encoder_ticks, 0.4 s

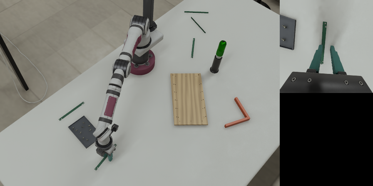R joints 59 78 30 -25 85 -4, 293 -496 19, 0 0 -100, 99 17 0, 24. Camera 769 -769 1345, -39 39 -83, 71 71 0
2724,2940,2388,1768,3018,2006,24

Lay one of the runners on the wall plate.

2727,2942,2394,1773,3007,2008,24
